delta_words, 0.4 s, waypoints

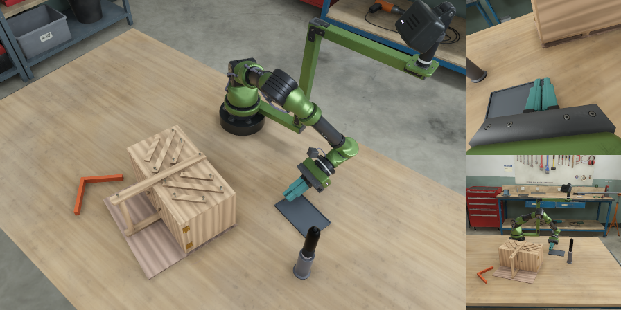R 167 947 654, -76 48 -44, -50 0 87, 6. Camera 1745, 0 76 65, 100 0 0

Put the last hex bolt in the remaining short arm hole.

R left 13 up 24 away 4 tipaway 2 cw 23 tipright 6 close 6
